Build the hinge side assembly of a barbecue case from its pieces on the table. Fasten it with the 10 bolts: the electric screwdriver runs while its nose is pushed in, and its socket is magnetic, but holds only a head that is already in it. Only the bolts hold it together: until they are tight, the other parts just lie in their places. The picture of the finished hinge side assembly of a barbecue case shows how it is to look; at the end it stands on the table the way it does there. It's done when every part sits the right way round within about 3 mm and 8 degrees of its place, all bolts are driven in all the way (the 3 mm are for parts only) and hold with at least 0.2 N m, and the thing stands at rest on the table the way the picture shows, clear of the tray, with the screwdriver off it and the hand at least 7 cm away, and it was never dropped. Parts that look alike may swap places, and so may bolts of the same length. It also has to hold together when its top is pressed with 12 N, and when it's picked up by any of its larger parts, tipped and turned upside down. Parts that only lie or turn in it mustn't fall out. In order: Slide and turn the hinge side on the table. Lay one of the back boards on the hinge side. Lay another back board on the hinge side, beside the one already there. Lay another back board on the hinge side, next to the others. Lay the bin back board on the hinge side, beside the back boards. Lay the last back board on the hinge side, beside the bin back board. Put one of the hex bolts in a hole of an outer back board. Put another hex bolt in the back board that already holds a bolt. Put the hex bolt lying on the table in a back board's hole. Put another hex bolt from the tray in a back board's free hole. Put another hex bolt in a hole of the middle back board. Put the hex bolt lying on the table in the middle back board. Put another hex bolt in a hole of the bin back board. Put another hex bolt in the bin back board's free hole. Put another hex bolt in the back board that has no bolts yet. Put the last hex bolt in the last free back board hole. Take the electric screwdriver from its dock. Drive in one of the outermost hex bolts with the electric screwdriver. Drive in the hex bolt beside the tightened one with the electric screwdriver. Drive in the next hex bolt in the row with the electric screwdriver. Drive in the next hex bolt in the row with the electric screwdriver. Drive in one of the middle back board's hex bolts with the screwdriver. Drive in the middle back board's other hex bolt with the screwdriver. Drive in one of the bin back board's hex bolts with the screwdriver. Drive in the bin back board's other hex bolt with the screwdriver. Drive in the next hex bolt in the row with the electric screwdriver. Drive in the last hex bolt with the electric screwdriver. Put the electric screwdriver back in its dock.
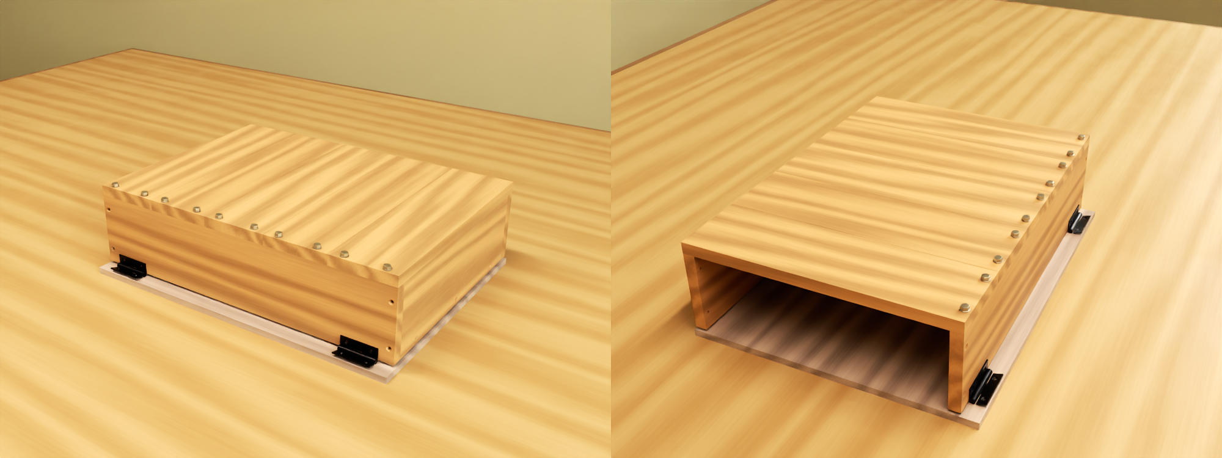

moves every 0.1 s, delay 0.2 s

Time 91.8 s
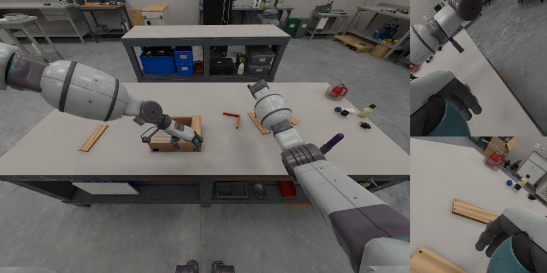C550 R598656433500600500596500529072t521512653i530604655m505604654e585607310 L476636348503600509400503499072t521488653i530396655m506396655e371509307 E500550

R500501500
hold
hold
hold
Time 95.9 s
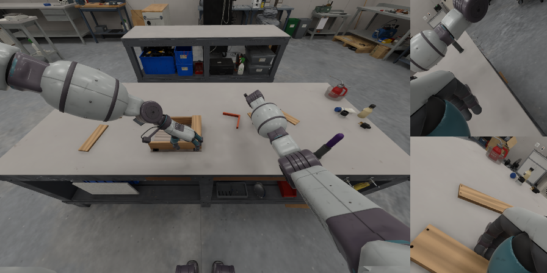C550 R595669430500600500596500528059t521516653i530595655m506596655e583611307 L476636348503600509400503499072t521488653i530396655m506396655e371509307 E500550

hold
Rt501514499i500490499m500495499
Re469516496
hold
hold
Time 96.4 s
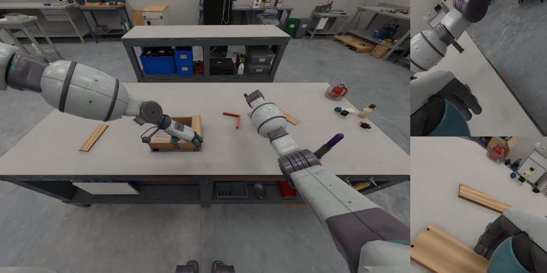C550 R595669430500600501596500529056t521518653i530594655m506595654e579613307 L476635348503600509400503499072t521488653i530396655m506396655e371509307 E500550

hold
hold
hold
hold
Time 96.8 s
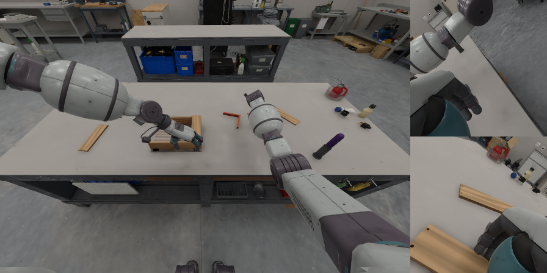C550 R595669430500600500596500529056t521518653i530595655m506595654e576615306 L476635348503600509400503499072t521488653i530396655m506396655e371509307 E500550

hold
R500505498499499500500
R499505496499497500500
R498505493500495500500
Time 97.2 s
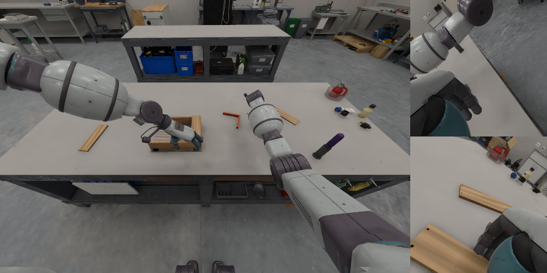C550 R595669430500600500596500529056t521518653i530595655m506595654e576615306 L476635348503600509400503499072t521488653i530396655m506396655e371509307 E500550

R497505488500491500500t499513498
R496505483500487500500
R494505479500483500500i499489498
R493505477499481500500t497512498
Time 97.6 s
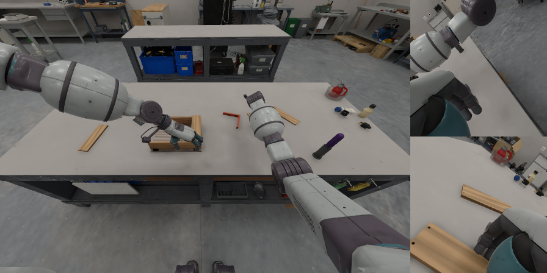C551 R594669427500600501593499537056t523519653i530595655m506595654e579621299 L476635348503600509400503499072t521488653i530396655m506396655e371509307 E500550

R494505476499480500500
R493505476499480500500t496513499
R493505476500480500500
R493505477500480500500
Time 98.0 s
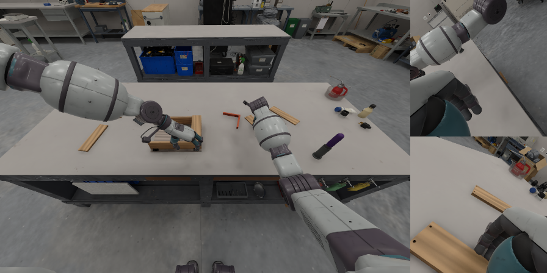C550 R592669419500600501580499560056t524519653i529595655m506594654e588629286 L476635348503600509400503499072t521488653i530396655m506396655e371509307 E500550

R494506476499480500500t496513499i501489499
R494506476499480500500t495512498
R494506476499480501500
R493505476499480501500
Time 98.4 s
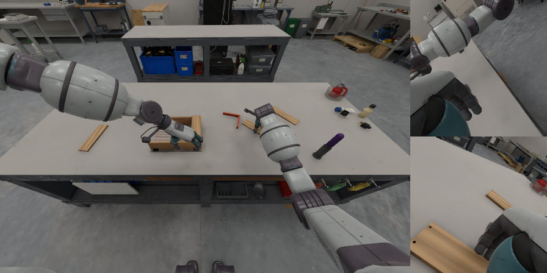C550 R589669410500600501561499579055t523519653i530595655m506595654e597632274 L476635348503600509400503499072t521488653i530396655m506396655e371509307 E500550

R493505475500480500500
R493505475500480500500
R493506475499480501500
R493506476499480501500t499511499
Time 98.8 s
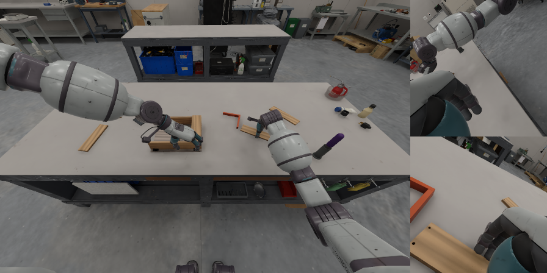C551 R586669401500600502538498592055t520520653i530595655m506595654e607633263 L476635348503600509400503499072t521488653i530396655m506396655e371509307 E500550

R492506477499480501500
R491506477499480501500
R490506476499480501500
R490506476499480501500t501511499
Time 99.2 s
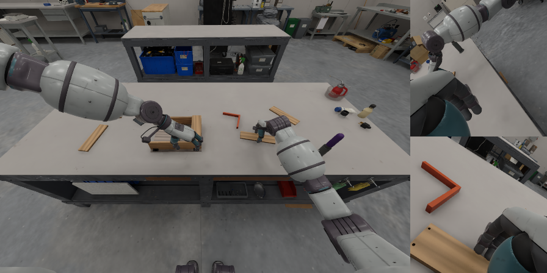C550 R584669392500600502512498599055t519520653i530595655m506595654e617630255 L476635348503600509400503499072t521488653i530396655m506396655e371509307 E500550

R490506476498480501500
R490506476498480501500
R489505476499480501500
R489505476499480501500
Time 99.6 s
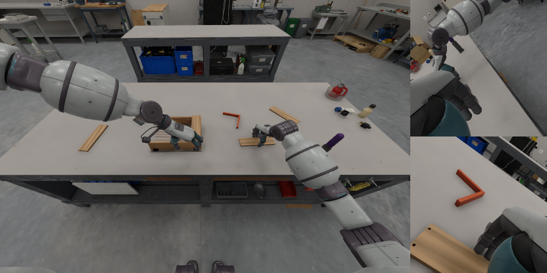C550 R580669384500600502485498599055t519520653i530595655m506595654e626625250 L476635348503600509400503499072t521488653i530396655m506396655e371509307 E500550

R489506476499480501500t501512499
R489506477498480501500t502511499
R489506476498479501500
R490505476498479501500
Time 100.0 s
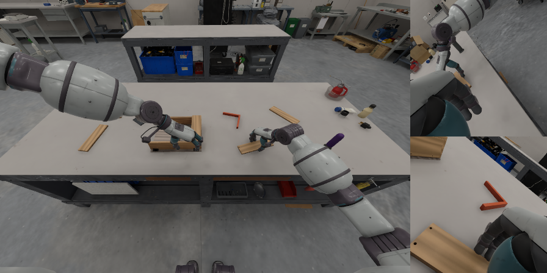C550 R576669375499600502460498591055t520519653i530595655m506595654e633620246 L476635348503600509400503499072t521488653i530396655m506396655e371509307 E500550

R490505476499480501500
R490506476499480501500
R490506476498480500500
R489506476498480500500t500512499i500489498
